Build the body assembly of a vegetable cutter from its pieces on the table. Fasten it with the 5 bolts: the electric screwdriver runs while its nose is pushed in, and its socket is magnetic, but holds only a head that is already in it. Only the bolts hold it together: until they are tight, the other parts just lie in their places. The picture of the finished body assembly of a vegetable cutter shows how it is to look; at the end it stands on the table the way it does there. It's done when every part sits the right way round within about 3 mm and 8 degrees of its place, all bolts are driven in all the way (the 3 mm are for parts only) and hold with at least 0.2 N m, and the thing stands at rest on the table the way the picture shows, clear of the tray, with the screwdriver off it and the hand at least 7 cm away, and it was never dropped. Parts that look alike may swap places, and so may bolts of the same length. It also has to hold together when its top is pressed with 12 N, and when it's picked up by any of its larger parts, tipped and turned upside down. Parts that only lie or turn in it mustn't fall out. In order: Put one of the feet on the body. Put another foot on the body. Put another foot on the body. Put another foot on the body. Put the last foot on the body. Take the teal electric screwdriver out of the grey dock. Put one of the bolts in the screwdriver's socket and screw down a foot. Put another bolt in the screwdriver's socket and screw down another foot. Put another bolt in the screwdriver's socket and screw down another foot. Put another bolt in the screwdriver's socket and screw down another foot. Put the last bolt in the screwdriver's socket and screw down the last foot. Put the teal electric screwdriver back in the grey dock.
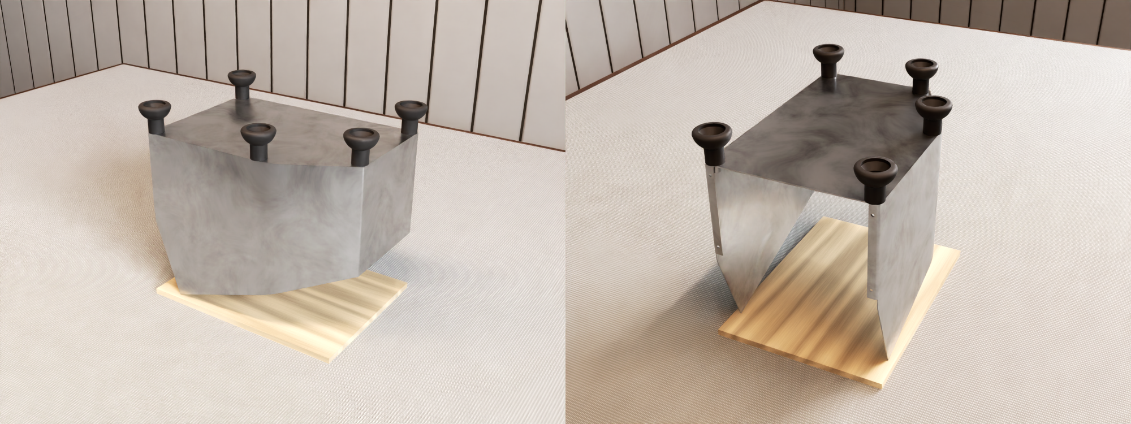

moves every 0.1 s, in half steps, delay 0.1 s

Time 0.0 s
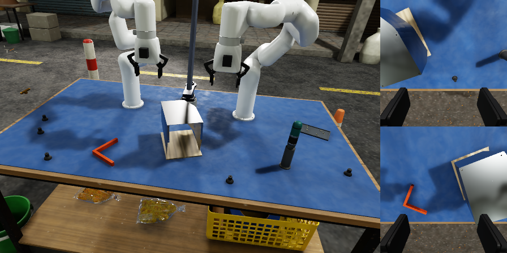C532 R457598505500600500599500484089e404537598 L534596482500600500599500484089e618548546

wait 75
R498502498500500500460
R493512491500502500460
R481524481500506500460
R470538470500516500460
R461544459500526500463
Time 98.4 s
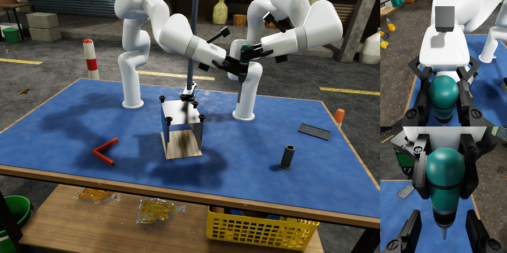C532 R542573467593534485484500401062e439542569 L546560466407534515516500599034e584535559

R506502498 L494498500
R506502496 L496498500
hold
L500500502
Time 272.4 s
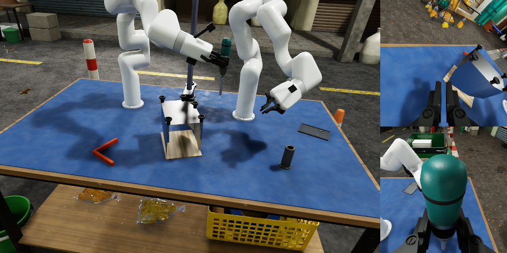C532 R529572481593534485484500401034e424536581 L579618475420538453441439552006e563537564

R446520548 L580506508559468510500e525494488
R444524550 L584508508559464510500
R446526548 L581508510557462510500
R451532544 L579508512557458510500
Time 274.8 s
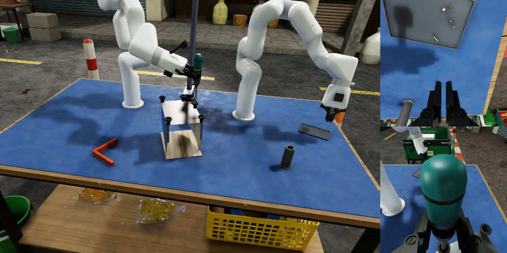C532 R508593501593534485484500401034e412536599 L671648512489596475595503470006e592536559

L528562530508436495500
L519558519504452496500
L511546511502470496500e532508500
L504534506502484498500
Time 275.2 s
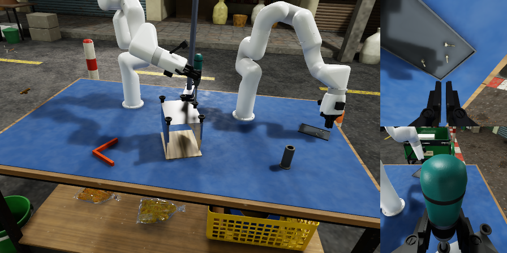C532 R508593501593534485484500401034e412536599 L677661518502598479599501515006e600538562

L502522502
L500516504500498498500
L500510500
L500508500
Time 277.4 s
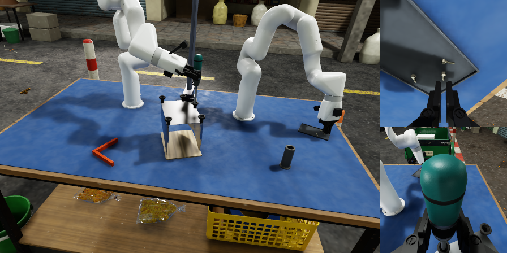C532 R507593501593534485484500401034e412536599 L678669519505598480597500523006e606540562

L500512500
L502508500
R498500502 L500508500
R498500500 L500504500
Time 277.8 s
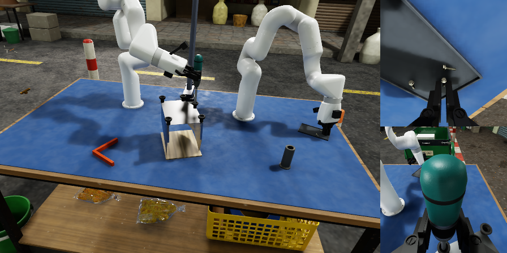C532 R508594501593534485484500401034e412536599 L678672519505598480597500523006e609541562

R500500496 L500504500
R502498496 L500506500
L500506500500500500495
R502500502
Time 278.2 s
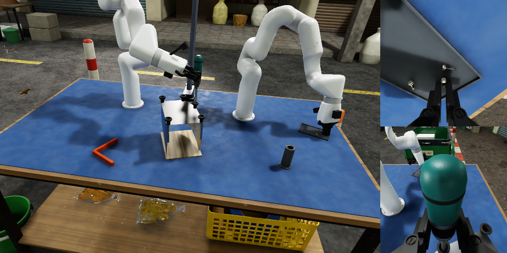C532 R508594500593534485484500401034e412536599 L678672519505598480597500523007e609541562

R502500504
R500500506
R496498502
R496498496
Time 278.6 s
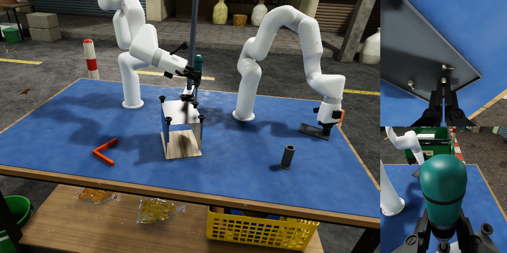C532 R508594501593534485484500401034e412536599 L678672519505598480597500523002e609541562

R499498492
R502498494
R504500498
R504500504
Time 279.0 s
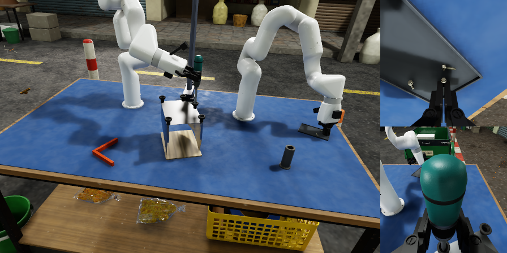C532 R508594500593534485484500401034e412536598 L678672519505598480597499523002e609541562

R504500506
R500500504
R496500500
hold
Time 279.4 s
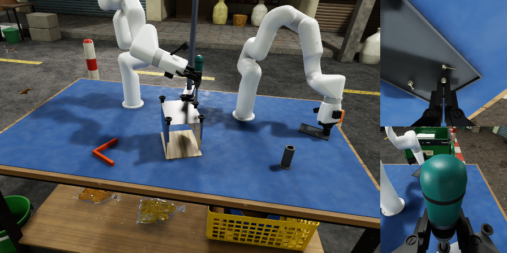C532 R508594501593534485484500401034e412536599 L678672519505598480597499523002e609541562

hold
hold
hold
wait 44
L498500502504500502500
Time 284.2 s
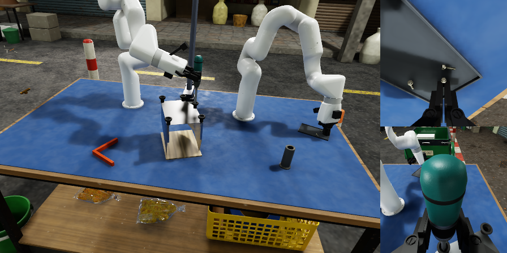C532 R508594501593534485484500401034e412536599 L678672519505598480597499523002e609541562

R500502500 L498494502512500503500
L496492504520500503500
R498504500 L494496504524500506500e501502492
R498502500 L494504506522500506500
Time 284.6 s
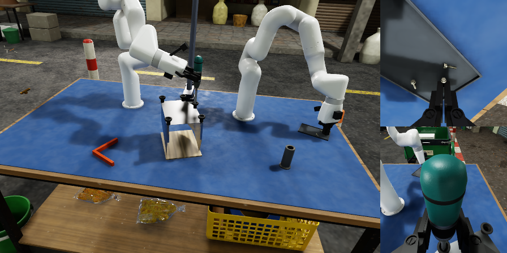C532 R508595501593534485484500401034e412536599 L677671520503599490597499522002e608541560

R498504500 L498510504514500503500
L500510500e514506505
R498500502 L500508502
R498500500 L498510500500500502500
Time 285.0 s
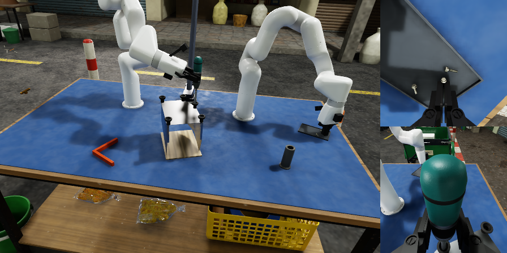C532 R507595501593534485484500401034e412536598 L677672520501600499597499523002e610542560

R498500498 L498512500
R500498496 Le512504507
R502498496 L498510500
R504500500
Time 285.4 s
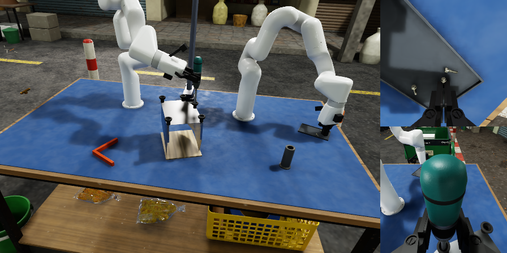C532 R507595500593534485484500401034e412536598 L677672520501600500597500523002e611542561

R504500504
R502500504
R498500504
R498500502
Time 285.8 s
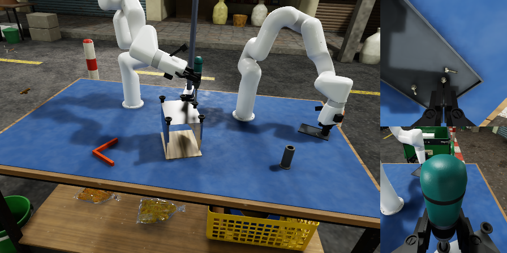C532 R508595501593535485484499401034e412536598 L677672520500600500597500523002e612542561

R500500498
R500504498
R500508500
R500510500
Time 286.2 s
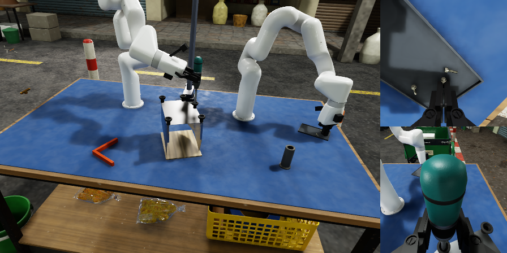C532 R508596501593534485484500401034e412536598 L677672520500600500597500523002e612542561

R500512500
R500512500
hold
hold
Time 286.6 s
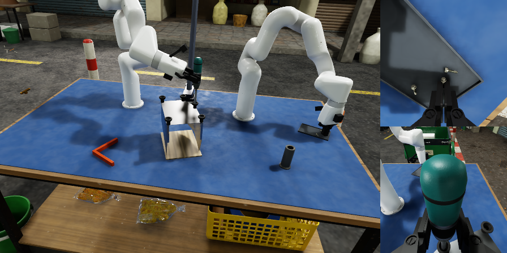C532 R507596501593534485484500401034e412536598 L677672520501600499597500523002e612542561

hold
hold
hold
hold
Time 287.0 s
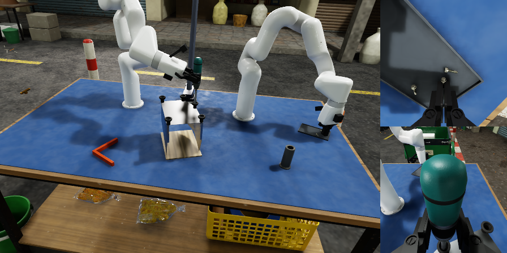C532 R507596501593534485484500401034e412536598 L677672520501600499597500523002e612542561

hold
hold
hold
hold
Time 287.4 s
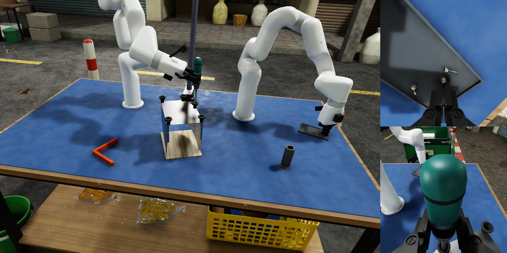C532 R507596501593534485484500401034e412536598 L677672520501600499597500523002e612542561

hold
hold
hold
hold
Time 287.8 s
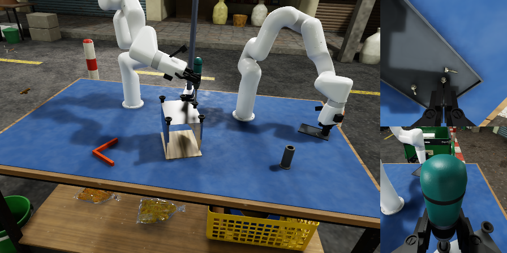C532 R507596501593534485484500401034e412536598 L677672520501600499597500523002e612542561

hold
hold
hold
hold
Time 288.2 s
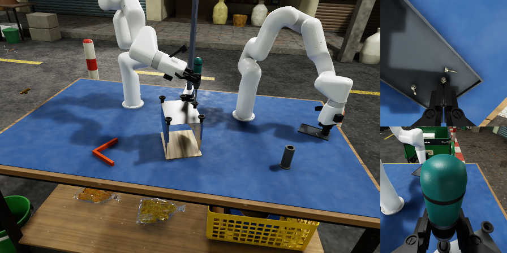C532 R507596501593534485484500401034e412536598 L677672520501600499597500523002e612542561

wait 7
R500510500 L496496500
L496480500
R500510500 L490454495500514502500
R500510500 L481438493499530508500
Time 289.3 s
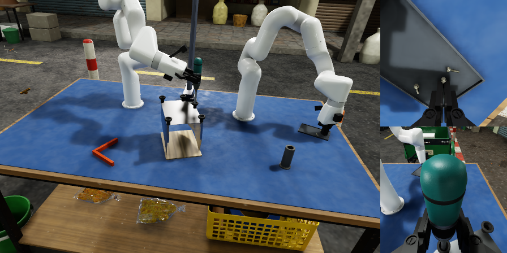C532 R507597501593534485484500401034e412536598 L676671520500600499597500522002e610541561

L465446485497548514500
R500510500 L455458481497562518500
L448470474495570520500
L444476474493570519500
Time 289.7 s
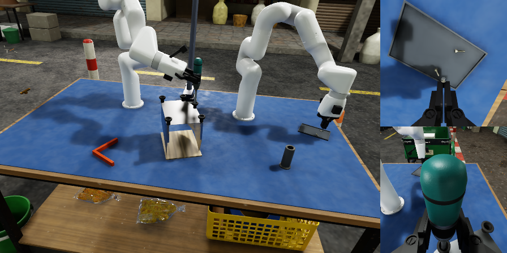C532 R507597501593534485484500401034e413536598 L670659517492600499599508489002e600538560

R500510500 L442482476489568519500
L438486473487568519500
R500510500 L434488473482568521500
L434488471480568521500
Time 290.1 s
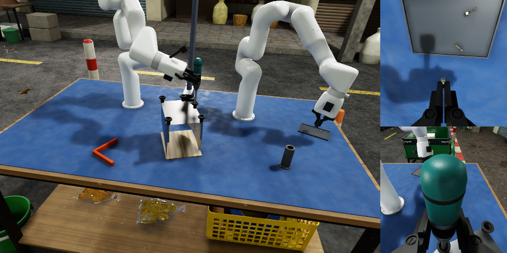C532 R507597501593534485484500401034e413536598 L657655512478598499578517440002e595537559

R500510500 L434488471478566520500
L434488469476566520500
L436490469475564518500
L438490469473562518500
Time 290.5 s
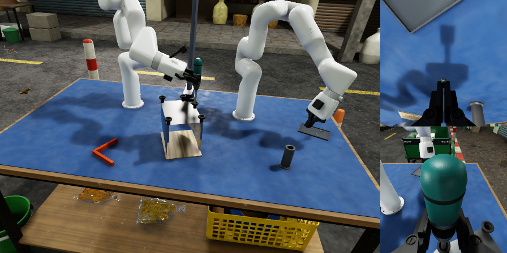C532 R507597501593534485484500401034e413536598 L643653505464593499537513408002e592536558

L436490469470564520500
R500510500 L436488469468562520500
L434486469464560521500
L436486469464556519500
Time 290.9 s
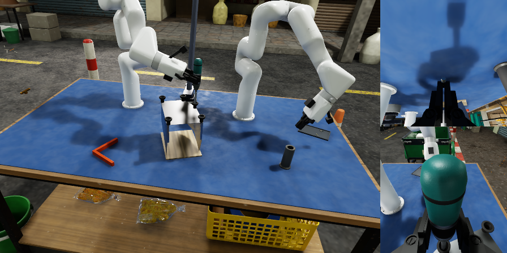C532 R507597501593534485484500401034e413536598 L629650499451587499489493401002e592536557

R500510500 L436484469462556519500e502502494
L434482467458556519500
R498510500 L438482469456554519500
L436482467454554521500
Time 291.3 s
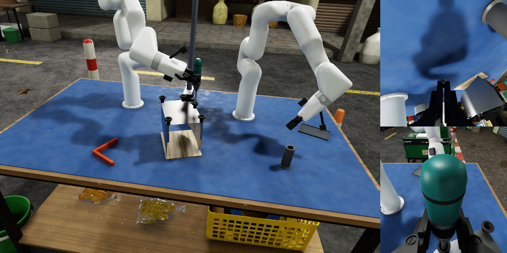C532 R507597501593534485484500401034e413536597 L615647492439579499452463420002e592537556

L440480469454550521500
R500510500 L438478469452548520500
L440476469450546518500e508502495
L440476469448544520500
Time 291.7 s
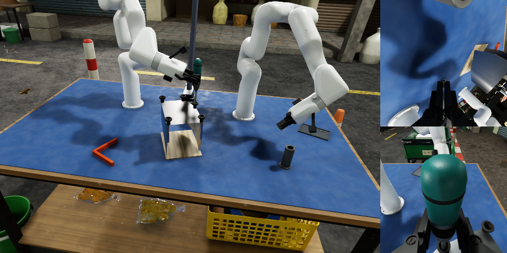C532 R507597501593534485485500401034e413536597 L601642485428569500436433462002e595537555

R500510500 L440474471446542520500
L438474473444542520500
R500506500 L440474473444540520500e516504495
R498502500 L444472476444536520500
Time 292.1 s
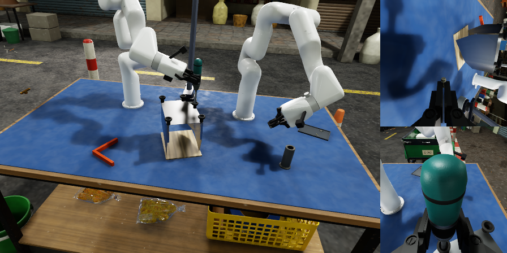C532 R507597501593534485484500401034e413536597 L588637478418558500443419514002e598538555

R498500500 L446470476440534520500
R500502500 L446470478440532520500
R500502500 L445468480440530520500
L446466478438528519500e522508498
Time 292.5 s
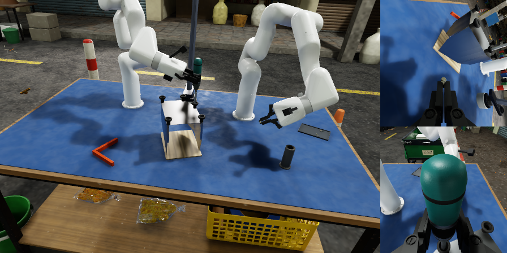C532 R507597501593534485484500401034e413536598 L575630473411545500465429561002e603539554

L446464478436526519500
L441464482434524519500
L445464484436520519500
L445464488440518520500e524510500
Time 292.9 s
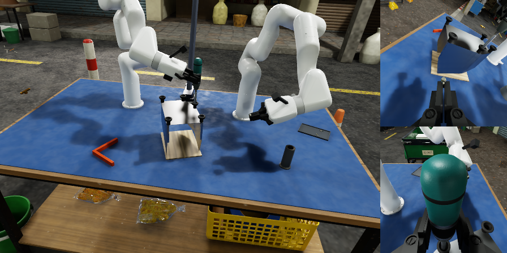C532 R507597501593534485484500401034e413536598 L563623469405532501489464593002e608541554

L451470490455512515500
L456476495471508508500
L472484498486502503500
L480490500
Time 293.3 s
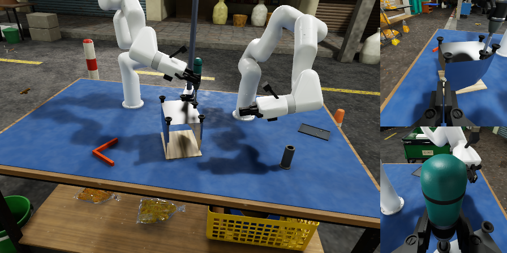C532 R507597501593534485484500401034e413536598 L552616467402522502501498600002e612543554

L486494501500500502500
L490496499
L494498500
L496498500
